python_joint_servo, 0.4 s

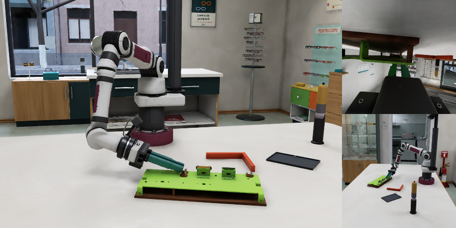R joints 32 68 94 46 91 -8, 427 2 44, 33 89 -32, -94 35 0, 11. Camera 1318 -231 385, -95 22 -20, 23 97 1
arm.servo_j([0.554, 1.180, 1.633, 0.809, 1.584, -0.134])
arm.gripper.move(0.011)

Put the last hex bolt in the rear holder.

arm.servo_j([0.557, 1.156, 1.651, 0.803, 1.588, -0.130])
